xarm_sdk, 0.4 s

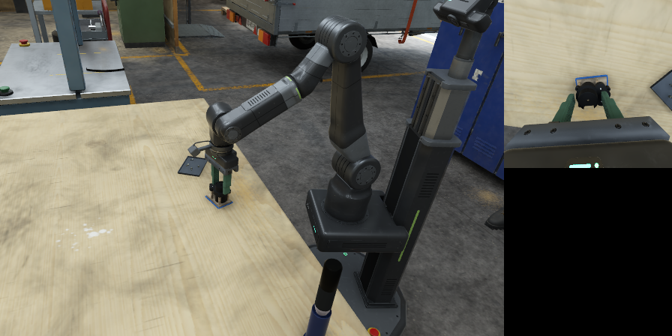R 497 70 823, 0 0 -100, 56 -83 0, 50. Base. Camera 494 1000 1488, -8 -84 -54, -100 5 6
arm.set_servo_cartesian([497.0, 70.3, 822.9, -179.7, 0.1, 34.3])
arm.set_gripper_position(387)
base.move(0.0, 0.0, 0.0)

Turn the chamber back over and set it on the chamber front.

arm.set_servo_cartesian([497.8, 69.8, 839.7, -179.7, 0.1, 34.2])
arm.set_gripper_position(356)
base.move(0.0, -0.1, 0.0)
